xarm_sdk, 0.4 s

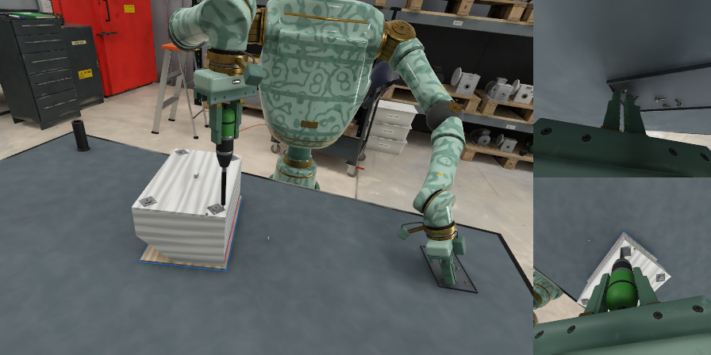R 591 -226 345, 0 0 -100, 77 -64 0, 34. L 595 353 23, 29 40 -87, -80 59 0, 7. Base. Camera 1129 -148 574, -86 2 -51, -4 99 10
right.set_servo_cartesian([591.0, -225.5, 345.5, -179.9, 0.2, 50.0])
right.set_gripper_position(266)
left.set_servo_cartesian([594.9, 353.5, 23.5, 179.8, 29.8, -126.6])
left.set_gripper_position(58)
base.move(0.0, 0.0, 0.0)

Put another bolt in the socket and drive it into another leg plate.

right.set_servo_cartesian([590.2, -225.4, 343.9, -179.9, 0.2, 50.0])
right.set_gripper_position(192)
left.set_servo_cartesian([594.5, 353.6, 17.6, 179.8, 29.9, -126.7])
left.set_gripper_position(68)
